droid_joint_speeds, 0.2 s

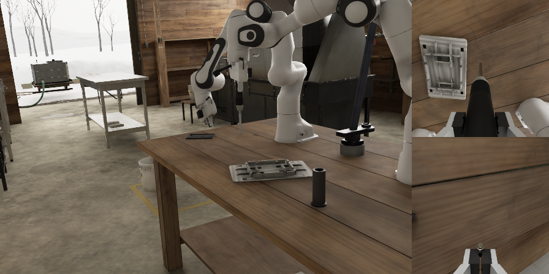R joints -68 11 28 146 20 43 -49, 392 -574 96, -1 43 -91, 13 90 42, 2. L joints 35 24 25 90 -12 67 43, 441 -197 319, 3 0 -100, -34 -94 -1, 32. Camera 1281 1202 523, -42 -87 -24, -89 45 -6

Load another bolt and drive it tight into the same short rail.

[0.09, -0.15, 0.11, 0.17, 0.84, 0.39, 0.81, 1.00, 0.24, 0.28, 0.01, -0.49, -0.08, 0.23, 0.20, 1.00]
